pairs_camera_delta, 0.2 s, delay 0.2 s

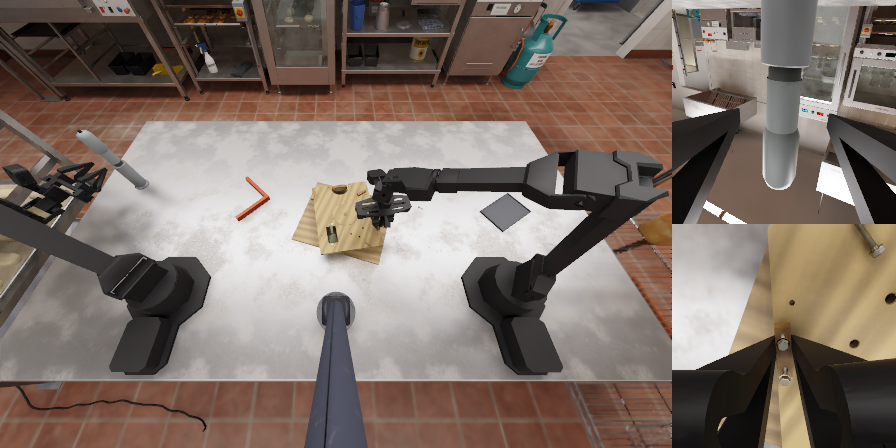R 130 1 698, -1 49 87, -98 15 -9, 9. L -746 -175 695, 41 -80 44, -91 -36 21, 56. Head 0 60. Camera 1412, 0 -50 -87

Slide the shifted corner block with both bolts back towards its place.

R: grip=-9 | L: position x=+0 y=+0 z=+0 rotation rx=+0.0 ry=+0.0 rz=-0.1
